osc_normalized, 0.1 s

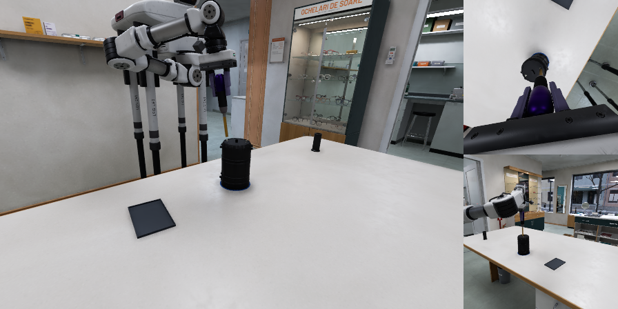R 657 -124 329, 11 8 -99, -85 -50 -14, 35. Base. Camera 1242 -581 377, -71 62 -34, 65 76 3

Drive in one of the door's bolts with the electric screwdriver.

[0.003, -0.003, -0.011, 0.000, 0.000, 0.000, 0.99, 0.000, 0.000, 0.000]
